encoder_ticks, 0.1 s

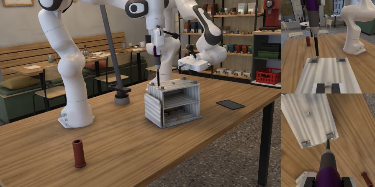R joints 46 -20 -10 131 -3 67 -16, 434 -105 1147, 1 2 -100, 80 -60 0, 36. L joints 19 7 -6 136 80 87 36, 450 63 1036, -34 -93 -16, -94 34 0, 9. Camera 1325 -1063 1343, -70 65 -30, 69 72 -6
2568,1824,1929,3541,2010,2810,1867,36,2270,2130,1978,3595,2955,3039,2462,9

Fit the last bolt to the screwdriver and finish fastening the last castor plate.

2567,1824,1928,3541,2010,2811,1865,27,2270,2130,1978,3595,2955,3039,2462,10
